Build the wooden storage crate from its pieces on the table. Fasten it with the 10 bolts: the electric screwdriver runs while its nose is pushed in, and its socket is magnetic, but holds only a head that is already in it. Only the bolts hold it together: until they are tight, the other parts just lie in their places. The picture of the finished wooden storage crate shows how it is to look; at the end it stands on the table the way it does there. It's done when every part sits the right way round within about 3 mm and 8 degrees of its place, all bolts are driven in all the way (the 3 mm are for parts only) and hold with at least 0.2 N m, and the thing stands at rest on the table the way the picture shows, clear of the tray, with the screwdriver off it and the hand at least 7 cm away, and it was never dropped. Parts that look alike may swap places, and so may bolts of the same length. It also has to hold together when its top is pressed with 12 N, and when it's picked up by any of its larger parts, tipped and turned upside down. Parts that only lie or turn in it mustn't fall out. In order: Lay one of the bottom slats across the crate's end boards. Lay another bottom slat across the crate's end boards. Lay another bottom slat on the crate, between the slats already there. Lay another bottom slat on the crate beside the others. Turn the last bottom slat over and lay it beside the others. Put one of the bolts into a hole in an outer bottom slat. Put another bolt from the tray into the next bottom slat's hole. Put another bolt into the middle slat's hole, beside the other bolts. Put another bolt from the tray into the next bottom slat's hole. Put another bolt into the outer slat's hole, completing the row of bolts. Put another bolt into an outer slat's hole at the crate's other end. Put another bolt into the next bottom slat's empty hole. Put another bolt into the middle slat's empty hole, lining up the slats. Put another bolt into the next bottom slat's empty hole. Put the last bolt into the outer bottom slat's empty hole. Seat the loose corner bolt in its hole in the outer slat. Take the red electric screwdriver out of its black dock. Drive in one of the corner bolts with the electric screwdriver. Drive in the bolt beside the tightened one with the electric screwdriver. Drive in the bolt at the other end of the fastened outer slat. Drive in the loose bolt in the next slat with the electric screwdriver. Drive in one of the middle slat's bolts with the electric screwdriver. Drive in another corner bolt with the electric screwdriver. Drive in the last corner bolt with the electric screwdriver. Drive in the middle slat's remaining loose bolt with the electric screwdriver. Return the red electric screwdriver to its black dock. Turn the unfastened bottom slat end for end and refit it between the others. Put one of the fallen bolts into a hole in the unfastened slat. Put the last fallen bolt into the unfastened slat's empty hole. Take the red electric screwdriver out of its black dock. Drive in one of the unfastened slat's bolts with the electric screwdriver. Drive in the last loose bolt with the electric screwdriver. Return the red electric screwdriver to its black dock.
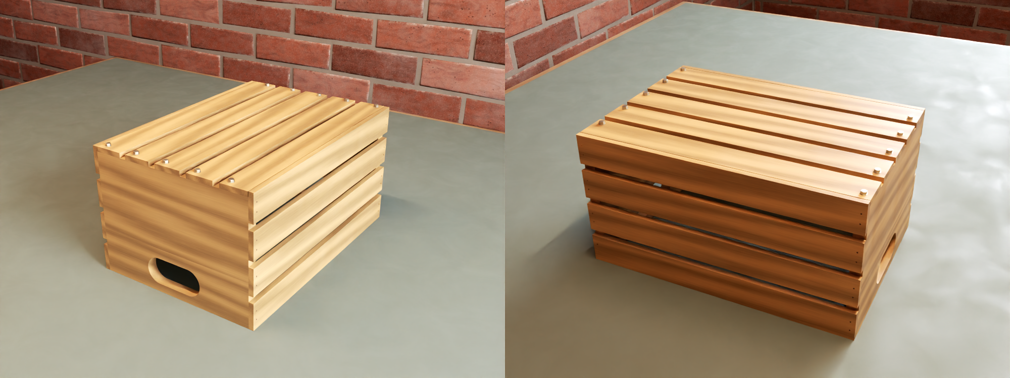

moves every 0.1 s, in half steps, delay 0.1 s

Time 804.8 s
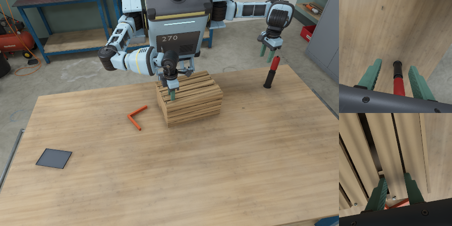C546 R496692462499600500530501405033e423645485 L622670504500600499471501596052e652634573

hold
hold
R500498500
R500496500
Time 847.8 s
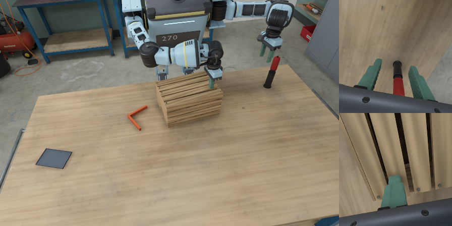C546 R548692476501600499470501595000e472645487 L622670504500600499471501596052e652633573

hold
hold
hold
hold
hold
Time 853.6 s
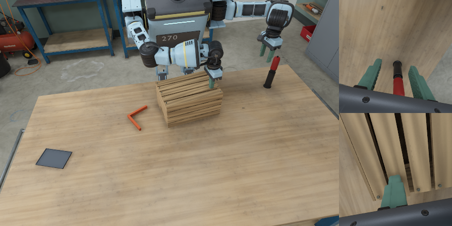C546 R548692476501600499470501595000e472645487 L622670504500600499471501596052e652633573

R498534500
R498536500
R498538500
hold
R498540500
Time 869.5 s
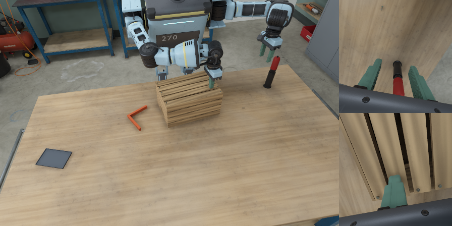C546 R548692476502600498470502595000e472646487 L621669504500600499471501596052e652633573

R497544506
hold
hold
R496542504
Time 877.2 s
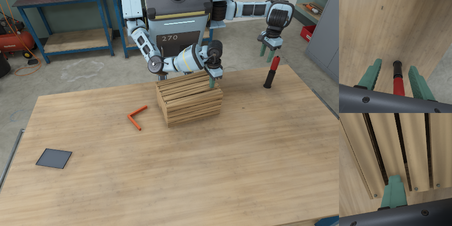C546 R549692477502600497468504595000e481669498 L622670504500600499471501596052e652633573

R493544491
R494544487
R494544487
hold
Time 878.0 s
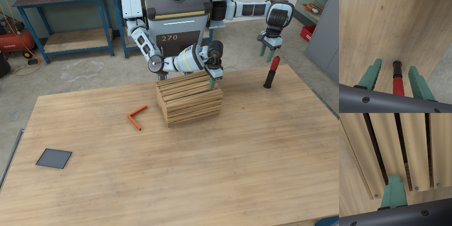C546 R549692477502600499469502595000e481669498 L622670505500600499471501596052e652633573

R489544505
hold
R490544501
R491544495
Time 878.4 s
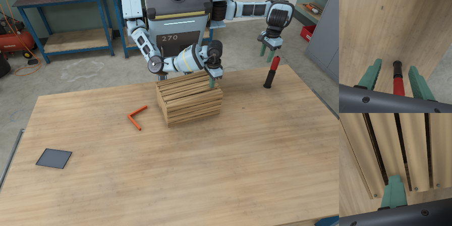C546 R549692477502600497468504595000e481669498 L622670504500600499471501596052e652633573

R493544491
R494544487
R494544487
hold
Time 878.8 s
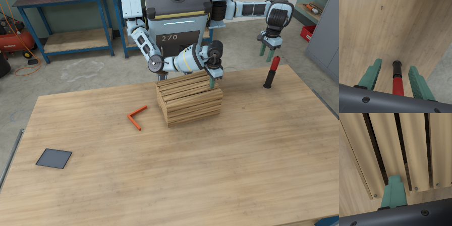C546 R549692477502600499468502595000e481669498 L621669505500600499471501596052e651633573

R493544491
R491544495
R490544499
R488544503
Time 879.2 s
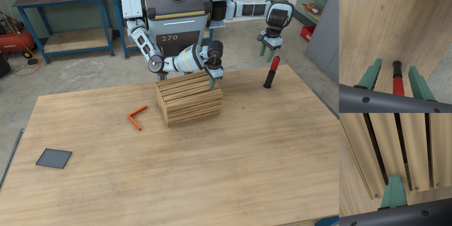C546 R549692477502600498469502595000e481669498 L622670505500600499471501596052e652633573

R489544505
hold
R490544501
R491544495
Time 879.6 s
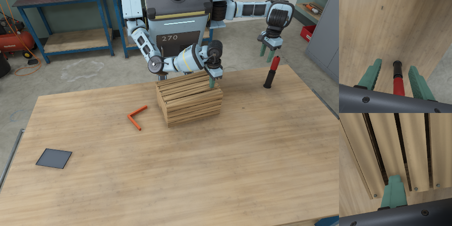C546 R549692477502600497468503595000e481669499 L622670504500600499471501596052e652633573

R493544491
R494544487
R494544485
hold
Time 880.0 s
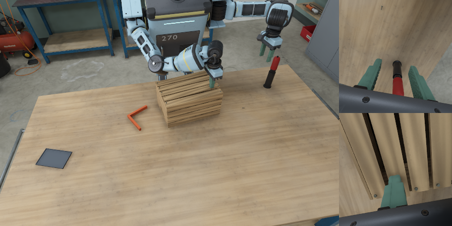C546 R549692477502600499468502595000e481669499 L621669505500600499471501596052e651633573

R493544491
R491544495
R490544499
R488544503
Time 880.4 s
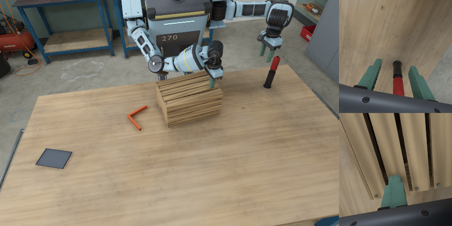C546 R549692477502600499469502595000e481669499 L622670505500600499471501596052e652633573

R489544505
hold
R490544501
R491544495
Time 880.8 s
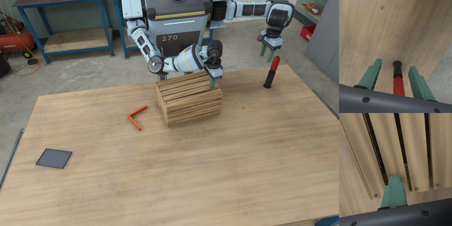C546 R549692477502600497469504595000e481670499 L622670504500600499471501596052e652633573

R493544491
R494544487
hold
R494542487
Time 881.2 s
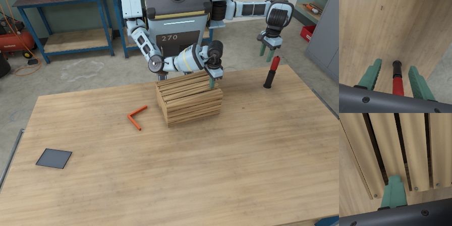C546 R549692477502600499469502595000e481669499 L621669505500600499471501596052e651633573

R493544491
R491544495
R490544499
R488544503
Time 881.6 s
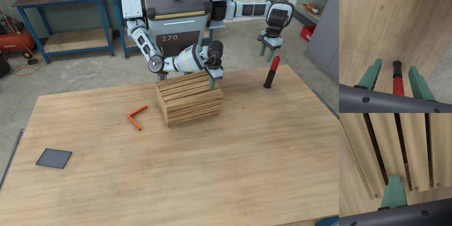C546 R549692477502600499469502595000e481669499 L622670505500600499471501596052e652633573

R490544501
R492544497
R491544495
hold
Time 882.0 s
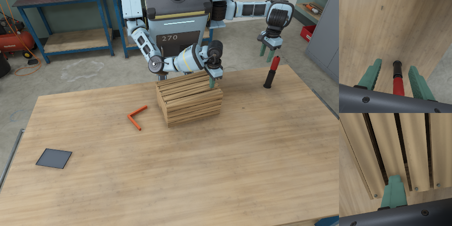C546 R549692477502600498469503595000e481669499 L622670505500600499471501596052e652633573

hold
hold
hold
hold
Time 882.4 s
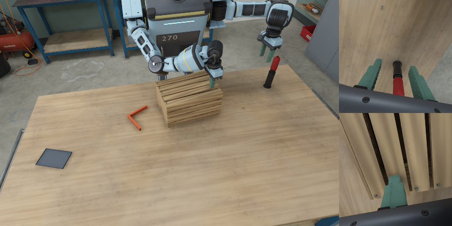C546 R549692477502600498469503595000e481669499 L622670505500600499471501596052e652633573

hold
hold
hold
hold
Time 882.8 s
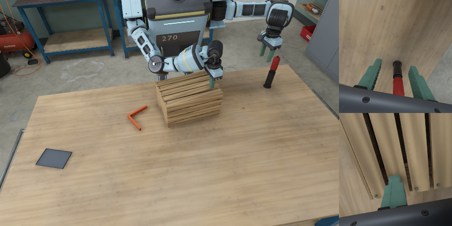C546 R549692477502600498469503595000e481669499 L622670505500600499471501596052e652633573

hold
hold
hold
hold
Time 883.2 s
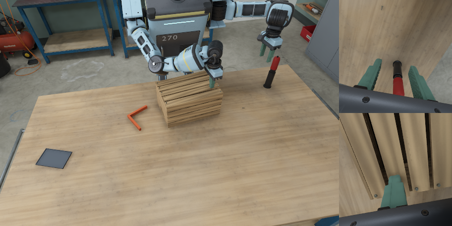C546 R549692477502600498469503595000e481669499 L622670505500600499471501596052e652633573

hold
hold
hold
hold
hold
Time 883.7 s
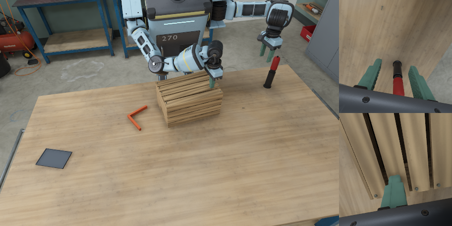C546 R549692477502600498469502595000e481669499 L622670505500600499471501596052e652633573

hold
hold
hold
hold
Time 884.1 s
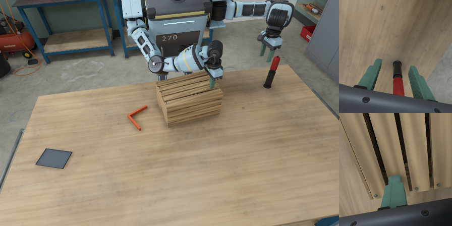C546 R549692477502600498469503595000e481669499 L622670505500600499471501596052e652633573

hold
hold
hold
hold
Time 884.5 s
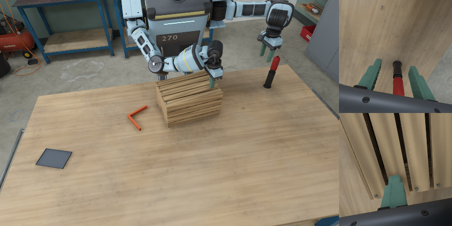C546 R549692477502600498469503595000e481669499 L622670505500600499471501596052e652633573

hold
hold
hold
hold
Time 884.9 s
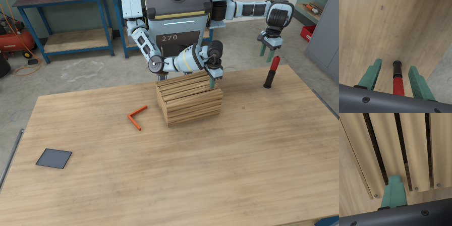C546 R549692477502600498469503595000e481669499 L622670505500600499471501596052e652633573

hold
hold
hold
hold
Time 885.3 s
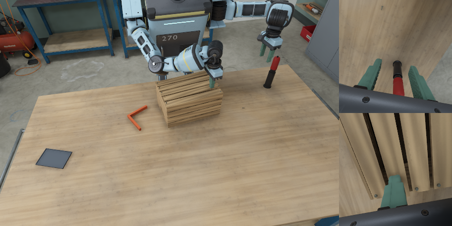C546 R549692477502600498469503595000e481669499 L622670505500600499471501596052e652633573

hold
hold
hold
hold
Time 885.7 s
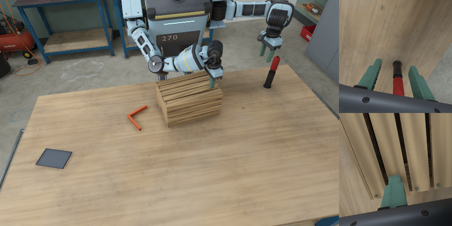C546 R549692477502600498469503595000e481669499 L622670505500600499471501596052e652633573

hold
hold
hold
hold
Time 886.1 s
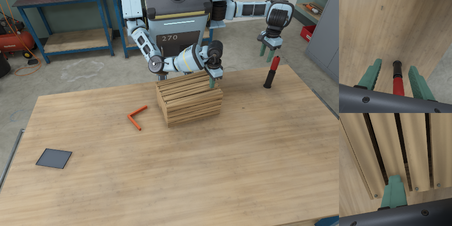C546 R549692477502600498469503595000e481669499 L622670505500600499471501596052e652633573

hold
hold
hold
hold
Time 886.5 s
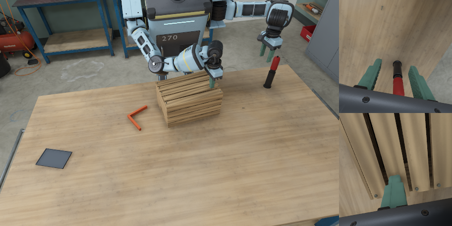C546 R549692477502600498469503595000e481669499 L622670505500600499471501596052e652633573

hold
hold
hold
hold
